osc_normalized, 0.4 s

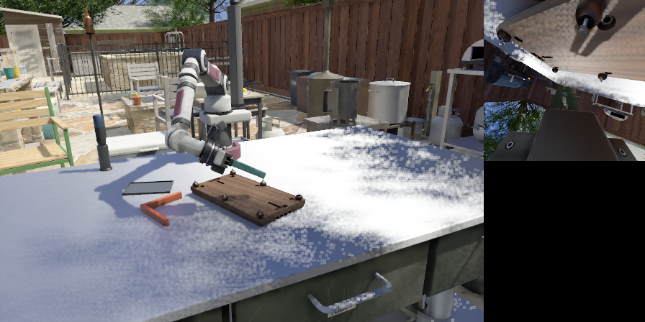R 490 -56 93, 31 84 -44, -95 24 -21, 6. Camera 1343 -471 444, -88 37 -31, 40 92 -3

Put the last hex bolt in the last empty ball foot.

[0.314, 0.371, -0.051, 0.287, 0.193, -0.024, 1.00]
